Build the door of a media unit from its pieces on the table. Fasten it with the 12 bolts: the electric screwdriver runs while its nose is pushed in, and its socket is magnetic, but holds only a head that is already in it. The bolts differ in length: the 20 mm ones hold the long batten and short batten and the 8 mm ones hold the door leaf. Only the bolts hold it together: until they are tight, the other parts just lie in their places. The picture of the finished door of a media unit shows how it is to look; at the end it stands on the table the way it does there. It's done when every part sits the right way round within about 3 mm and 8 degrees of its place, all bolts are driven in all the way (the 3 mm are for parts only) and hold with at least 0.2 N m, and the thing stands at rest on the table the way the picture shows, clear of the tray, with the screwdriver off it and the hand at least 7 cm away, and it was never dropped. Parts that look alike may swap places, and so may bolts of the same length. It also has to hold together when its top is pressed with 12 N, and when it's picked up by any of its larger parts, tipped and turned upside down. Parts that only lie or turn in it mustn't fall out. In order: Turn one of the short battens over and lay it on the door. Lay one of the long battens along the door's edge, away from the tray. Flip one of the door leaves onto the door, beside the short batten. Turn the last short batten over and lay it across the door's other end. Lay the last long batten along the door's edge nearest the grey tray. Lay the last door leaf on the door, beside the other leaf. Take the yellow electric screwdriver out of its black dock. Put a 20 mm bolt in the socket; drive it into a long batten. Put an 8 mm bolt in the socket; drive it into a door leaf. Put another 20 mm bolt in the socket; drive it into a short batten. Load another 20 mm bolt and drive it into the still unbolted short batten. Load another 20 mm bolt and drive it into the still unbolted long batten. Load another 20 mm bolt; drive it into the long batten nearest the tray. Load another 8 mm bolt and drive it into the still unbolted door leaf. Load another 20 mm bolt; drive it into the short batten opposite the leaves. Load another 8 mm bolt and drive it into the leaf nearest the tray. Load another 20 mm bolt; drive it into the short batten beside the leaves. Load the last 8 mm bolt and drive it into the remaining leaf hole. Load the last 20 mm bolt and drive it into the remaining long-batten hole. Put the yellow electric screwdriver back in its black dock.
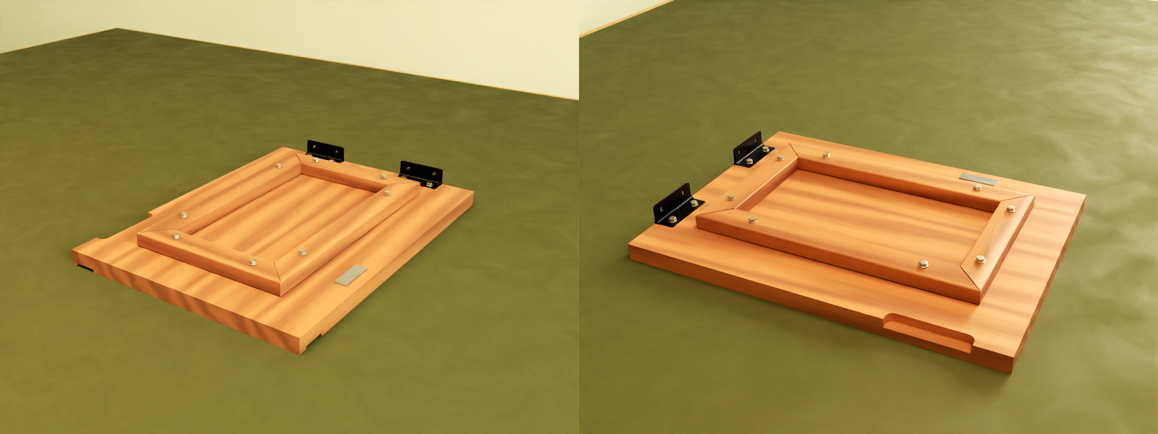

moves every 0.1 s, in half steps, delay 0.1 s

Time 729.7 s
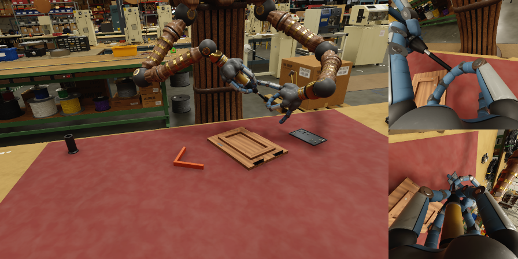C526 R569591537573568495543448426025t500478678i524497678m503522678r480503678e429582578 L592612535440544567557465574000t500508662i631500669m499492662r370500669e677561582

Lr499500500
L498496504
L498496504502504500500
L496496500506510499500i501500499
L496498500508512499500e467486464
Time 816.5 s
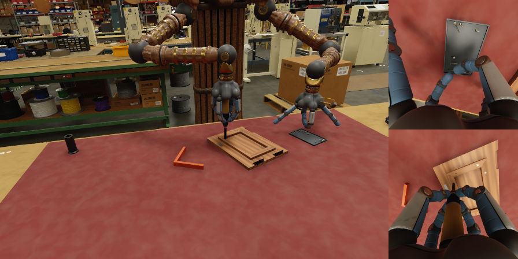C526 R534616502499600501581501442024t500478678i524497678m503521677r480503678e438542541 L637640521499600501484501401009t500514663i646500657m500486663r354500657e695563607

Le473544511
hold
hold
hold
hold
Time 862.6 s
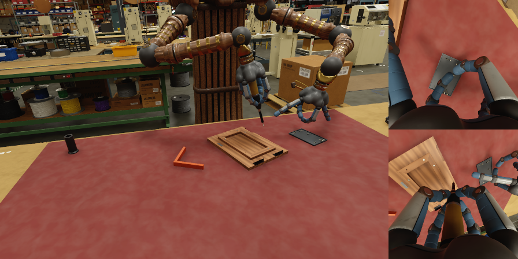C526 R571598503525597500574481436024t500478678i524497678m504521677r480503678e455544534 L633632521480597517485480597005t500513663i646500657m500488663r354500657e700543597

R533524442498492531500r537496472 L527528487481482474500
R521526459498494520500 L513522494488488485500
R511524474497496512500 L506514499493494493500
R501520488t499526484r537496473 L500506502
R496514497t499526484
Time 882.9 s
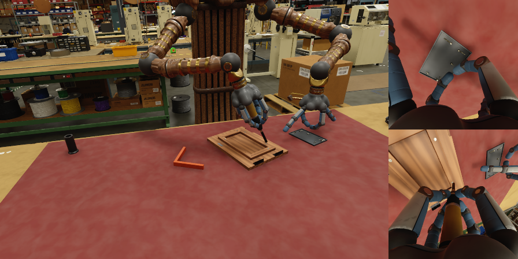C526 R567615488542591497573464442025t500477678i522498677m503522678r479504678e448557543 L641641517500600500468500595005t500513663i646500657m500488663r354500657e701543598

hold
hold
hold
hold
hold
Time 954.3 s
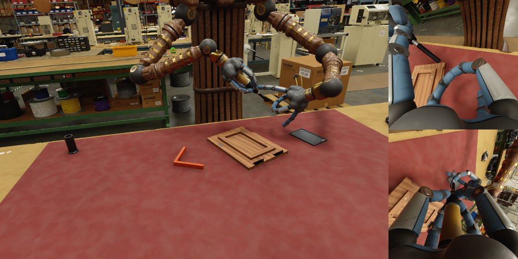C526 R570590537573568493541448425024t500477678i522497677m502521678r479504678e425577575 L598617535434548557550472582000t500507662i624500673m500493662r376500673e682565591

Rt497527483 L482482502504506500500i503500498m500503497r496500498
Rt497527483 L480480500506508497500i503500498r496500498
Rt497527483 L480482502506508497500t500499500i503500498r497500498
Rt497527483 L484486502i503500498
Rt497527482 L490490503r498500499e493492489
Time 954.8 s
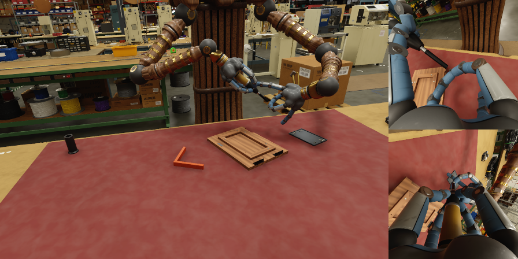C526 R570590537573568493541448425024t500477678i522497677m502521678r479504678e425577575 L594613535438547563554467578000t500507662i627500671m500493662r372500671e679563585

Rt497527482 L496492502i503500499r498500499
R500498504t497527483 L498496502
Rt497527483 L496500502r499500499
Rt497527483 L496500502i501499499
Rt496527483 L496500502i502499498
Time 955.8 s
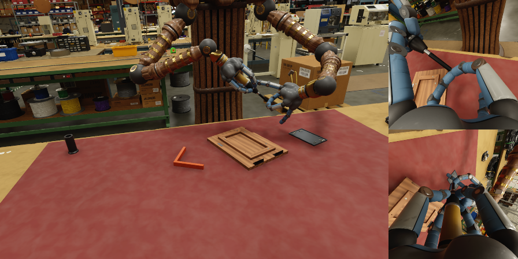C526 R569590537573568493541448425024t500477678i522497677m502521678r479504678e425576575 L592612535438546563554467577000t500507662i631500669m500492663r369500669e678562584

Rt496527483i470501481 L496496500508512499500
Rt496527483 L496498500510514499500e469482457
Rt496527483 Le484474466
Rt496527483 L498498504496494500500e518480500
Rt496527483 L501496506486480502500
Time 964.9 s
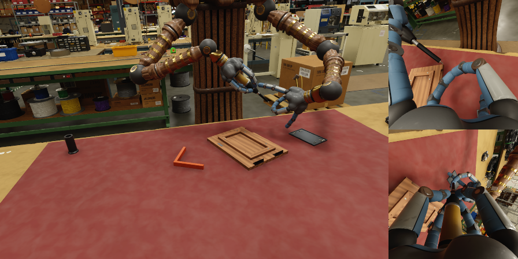C526 R570591537573568493541448425025t500477678i522497677m502521678r479504678e425577575 L598617534438546564554467577000t500507662i636500665m500493662r364500665e680560584

Rt496527483
Rt496527483
Rt496527483
Rt496527483
Rt496527483
Rt496527483
Rt496527483
Rt496527483
Rt496527483
Rt496527483
Rt496527483
Rt496527483
Rt496527483
Rt496527483
Rt496527483
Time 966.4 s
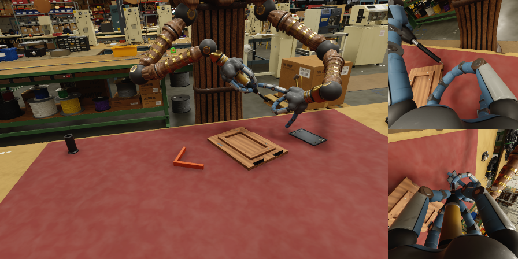C526 R570591537573568493541448425025t500477678i522497677m502521678r479504678e425577575 L598617534438546564554467577000t500507662i636500665m500493662r364500665e680560584

Rt496527483
Rt496527483
Rt496527483
Rt496527483
Rt496527483i471502482
Rt496527483
Rt496527483
Rt496527483
Rt496527483
Rt496527483
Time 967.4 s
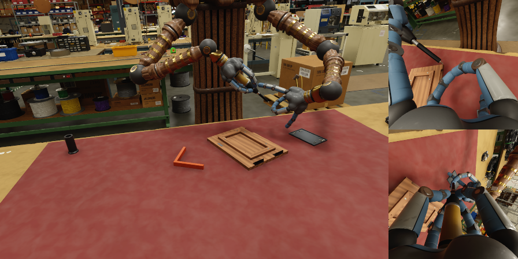C526 R570591537573568493541448425025t500477678i522497678m502521678r479504678e425577575 L598617534438546564554467577000t500507662i636500665m500493662r364500665e680560584

Rt496527483
Rt496527483
Rt496527483
Rt496527483
Rt496527483
Rt496527483
Rt496527483
Rt496527483
Rt496527483
Rt496527483
Rt496527483
Rt496527483
Rt496527483
Rt496527483
Rt496527483
Rt496527483
Rt496527483
Rt496527483
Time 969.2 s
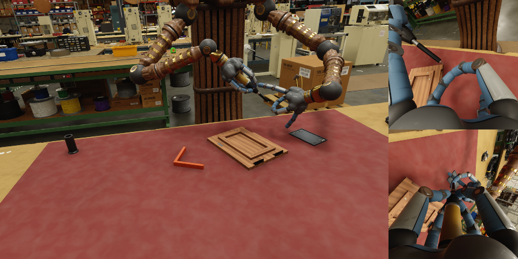C526 R570591537573568493541448425025t500477678i522497678m502521678r479504678e425577575 L598617534438546564554467577000t500507662i636500665m500493662r364500665e680560584

Rt496527483
Rt496527483
Rt496527483
Rt496527483
Rt496527483
Rt496527483
Rt496527483
Rt496527483
Rt496527483
Rt496527483
Rt496527483m496469480
Rt496527483
Rt496527483
Rt496527483
Rt496527483
Rt496527483
Rt496527483
Rt496527483
Rt496527483
Rt496527483
R494496503t496527483 L502498502i501500500r499500499
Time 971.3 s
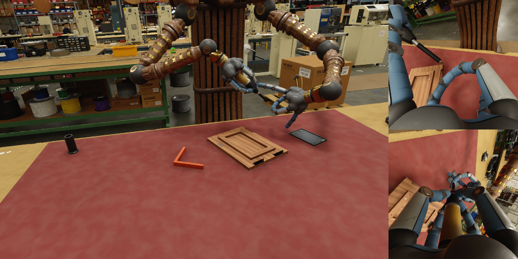C526 R570591537573568493541448425025t500477678i522497678m502521678r479504678e425577575 L598617534438546564554467577000t500507662i636500665m500493662r364500665e680560584

R484496504t496527483 L508496501t500502500i505500497m500498500r495500497e499492494
R470498506t496527483 L516496502t500505501i508500494m500496501r492500494
R456496505t496527483 L526494501498500498500t500505501i508500493m500495501r492500493
R447498498500498504500t496527483e462478521 L536496500497496490500m500496501
R446500486499498508500t496527483 L544500497495492478500t500502500r495500496
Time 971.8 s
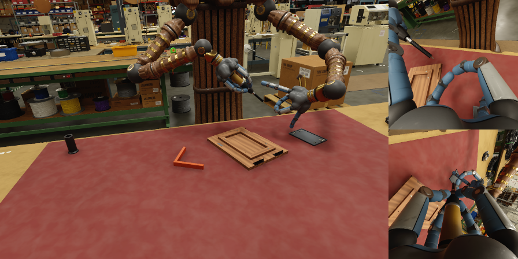C526 R562590537573568493541448425025t500477678i522497678m502521678r479504678e421576580 L603617534438547563553467578003t500512663i644500659m500489663r358500661e682558585

R455506465498496514500t496527483 L548510494494486464500r495500496
R475512443498496520500t496527483 L548518494490478451500e544448515
R497516422499494526500t496527483e524438402 L547526492485470443500
R511516408498494531500t496527483 L545530491481466440500
R518514401496494533500t496527482i471501481r541493469 L545530491479462440500
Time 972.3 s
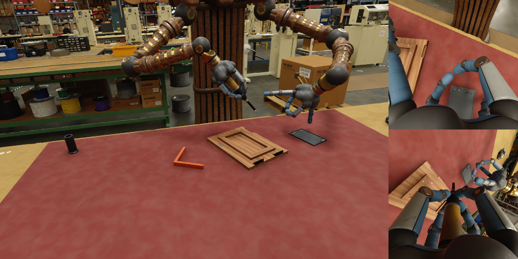C526 R555595519558581495555456429024t500478678i522497677m502521678r479504678e421561564 L617624531456579543515459590006t500513663i646500657m500487663r354500658e695544591

R520514399496492533500t496528482e571424389 L545528491475460443500e534440516
R522512401496492531500t496527483 L545530491471458447500
R522512401496494531500t496527483e587430407 L541532491470456451500
R522514403498492532500t496527483 L535534492471460459500
R522514403498492532500t496527483 L527534493476468469500
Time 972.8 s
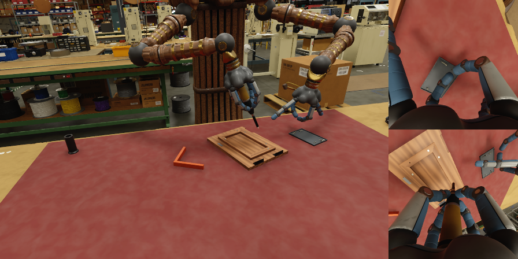C526 R560600492533595498571474434024t500478678i522497677m502521678r479504678e443542538 L630634527490599510464487592006t500513663i646500657m500487663r354500658e702532595

R522514403498492532500t496527483e613442434 L520530496481478478500
R520518403496492533500t496528483 L510524499488488487500e495506495
R519520407498492531500t496528483 L502514502493494495500
R514524420497494527500t496528483 L500506502
R508528437496496521500t496527482e599484482
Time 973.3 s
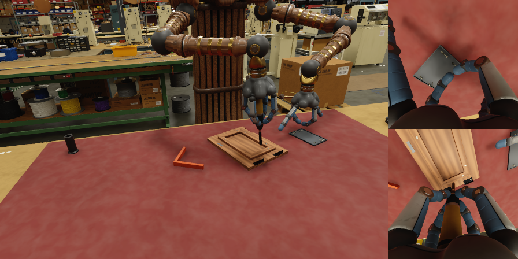C526 R565606468508600500580494440024t500478678i522497677m502521678r479504678e469531526 L634640525500600500452500588006t500513663i646500657m500487663r354500658e702532595

R503528455498496514500t496527482
R497524474497498508500t496528482
R495520493t496527483
R494512499t496527483
Rt496527483
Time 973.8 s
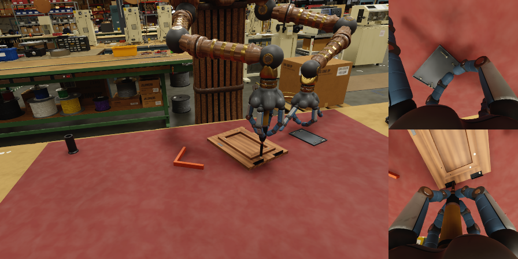C526 R566613459498600499581501442024t500478678i522497677m502521678r479504678e485530523 L634640525500600500452500588006t500513663i646500657m500487663r354500658e702532595

Rt496527483
Rt496527483
Rt496527483i471501482
Rt496527483
Rt496527482
Rt496527482
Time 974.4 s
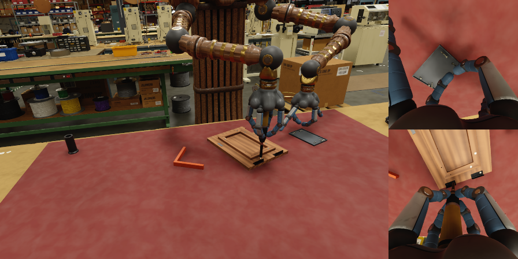C526 R566614459498600499581501442024t500478678i522497677m502521678r479504678e484530524 L634640525500600500452500588006t500513663i646500657m500487663r354500658e702532595

Rt496527483
Rt496527483
Rt496527483
Rt496527483
R498496502t496527483
Rt496527483
Rt496527483
Rt496527483
Rt496527483
Rt496527483i471502482
Rt496527483
Rt496527483
Rt496527482
Rt496527482
Rt496527483
Rt496527483
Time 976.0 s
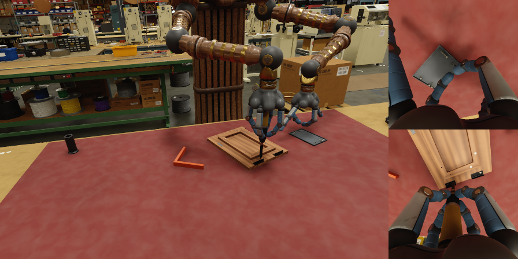C526 R566614459498600499581501442024t500478678i522498677m502521678r479504678e485530524 L634640525500600500452500588006t500513663i646500657m500487663r354500658e702532595

Rt496527483
Rt496527483
Rt496527483
Rt496527483
Rt496527483
Rt496527483
Rt496527483
Rt496527483
Rt496527483m495468480
Rt496527483
Rt496527483
Rt496527482m495468479
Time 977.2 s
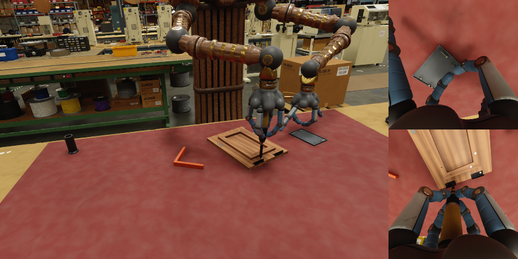C526 R566614459498600499581501442024t500478678i522498677m502521678r479504678e485530524 L634640525500600500452500588006t500513663i646500657m500487663r354500658e702532595

Rt496527482
Rt496527482
Rt496527483i471501482
Rt496527483
Rt496527483
Rt496527483
Rt496527483
Rt496527483
Rt496527483
Rt496527483
Rt496527483
Rt496527483
Rt496527483
Rt496527483
Rt496527483
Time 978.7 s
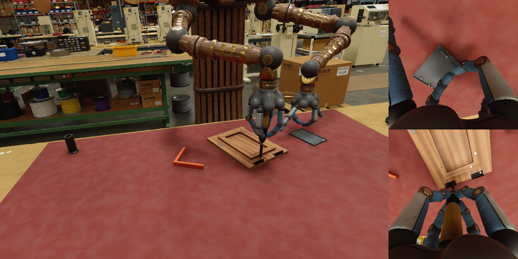C526 R566614459498600499581501442024t500478678i522498677m502521678r479504678e485530524 L634640525500600500452500588006t500513663i646500657m500487663r354500658e702532595

Rt496527483
Rt496527483
Rt496527483
R498500502t496527483
R498504500t496527483
R498506500t496527483
R496504502t496527483
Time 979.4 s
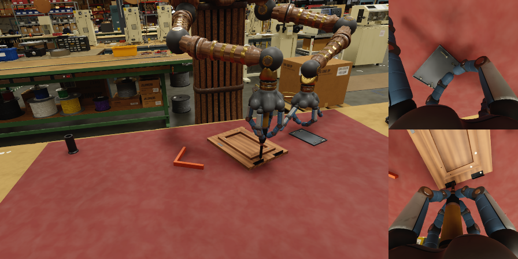C526 R566615459498600499581501442024t500478678i522498677m502521678r479504678e485531524 L634640525500600500452500588006t500513663i646500657m500487663r354500658e702532595

R496502502t496527483
Rt496527483
Rt496527483
Rt496527483
Rt496527483
Rt496527483
Rt496527483
Rt496526483
R498496502t496526483
R500498502t496527483
R498500502t496527483
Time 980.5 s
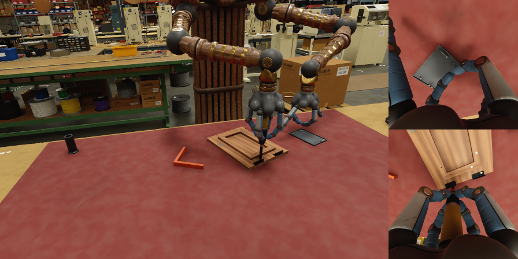C526 R566616459498600499581501442024t500478678i522498677m502521678r479504678e485531524 L634640525500600500452500588006t500513663i646500657m500487663r354500658e702532595

R498500502t496527483
R496500502t496526483r540494470
Rt496526483
R496498502t496527483
R498498502t496527483r541493469
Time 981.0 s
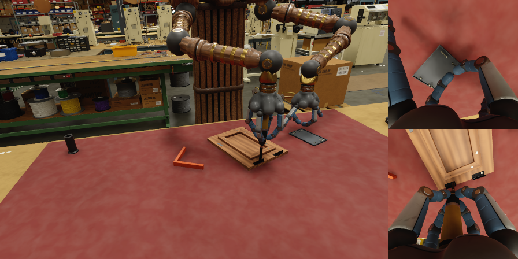C526 R566617459498600499581501442024t500478678i522498677m502521678r479504678e485532524 L634640525500600500452500588006t500513663i646500657m500487663r354500658e702532595

Rt496527483
Rt496527483
Rt496526483
Rt496526484
Rt496527483
Rt496527483r540494470
R498498502t496527483
R496500502t496527483r541494469
R496502502t496527483
R496504500t496526483
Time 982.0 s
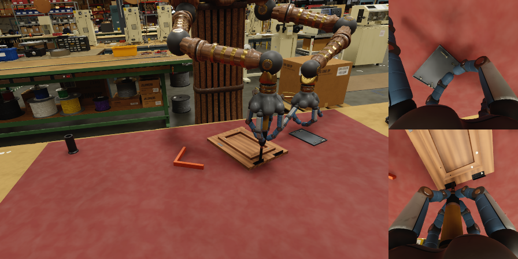C526 R566617459498600499581501442024t500478678i522498677m502522678r479504678e485532524 L634640525500600500452500588006t500513663i646500657m500487663r354500658e702532595

R498506500t496526484r540493470
R498508502t496526484
R498508502t496526484
R498508502t496526484
R496508502t496526484
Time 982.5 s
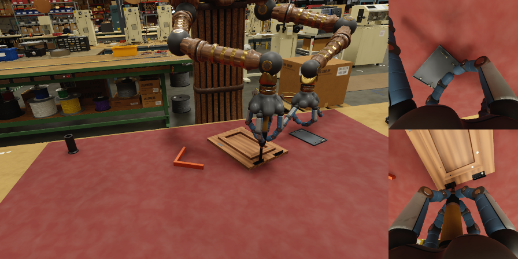C526 R566618459498600499581501442024t500478678i522497677m502521678r479504678e486533524 L634640525500600500452500588006t500513663i646500657m500487663r354500658e702532595

R496508502t496526483
R496510502t496526483
Rt496526484
R498510502t496526484
R498512502t496526484
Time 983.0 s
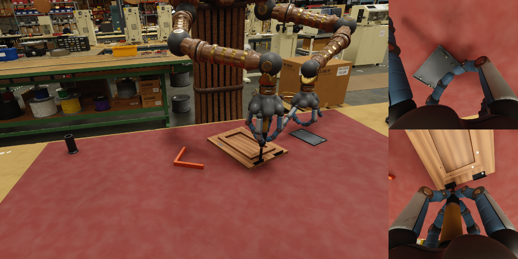C526 R566619458498600499581501442024t500478678i522497677m502521678r479504678e486533524 L634640525500600500452500588006t500513663i646500657m500487663r354500658e702533595

R496512502t496526483
R496514502t496526483
R497516504t496526483
R497516504t496526484e508504499
Rt496526484
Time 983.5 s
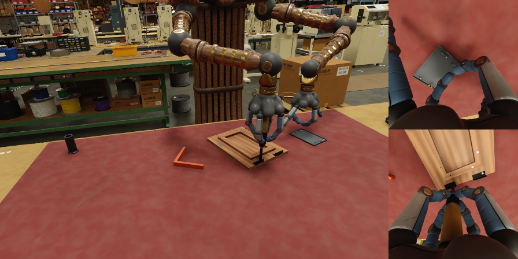C526 R566619459498600499581501442024t500478678i522497677m502521678r479504678e486533524 L634640525500600500452500588006t500513663i646500657m500487663r354500658e702533595

Ri465503475m497464474r538496473
R496516502
hold
R497516504i465503476m496464475
Rr538494473
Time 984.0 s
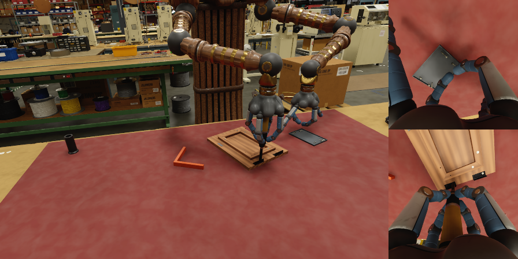C526 R566619458498600499581501442024t500478678i522497677m503521678r479505678e486533524 L634640525500600500452500588006t500513663i646500657m500487663r354500658e702533595

Ri465504476
hold
Le497528508
Le496554521
Rt500526483 Le493562523
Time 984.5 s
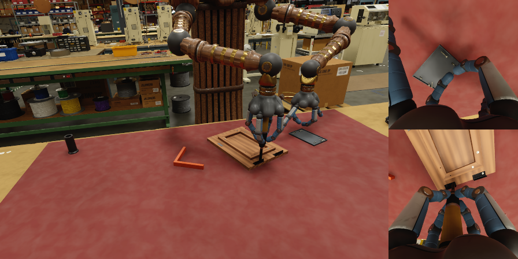C526 R566619458498600499581501442024t500478678i522497677m503521678r479505678e486533524 L634640525500600500452500588006t500513663i646500657m500487663r354500658e702535596

Rr538493473 Le489562524
Rm495464475 Le487562522
Le484562520
Le480560521
Ri465505476 Le478558519
